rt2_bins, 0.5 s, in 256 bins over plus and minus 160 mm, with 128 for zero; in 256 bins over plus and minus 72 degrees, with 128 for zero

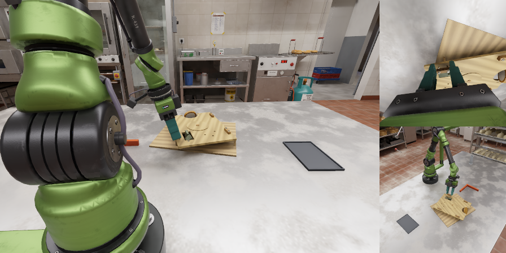R 327 -87 59, 5 -25 -97, 98 20 0, 34. Camera -174 -122 314, 90 -2 -43, -3 -100 -1

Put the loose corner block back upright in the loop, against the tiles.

0 128 127 128 128 128 128 172
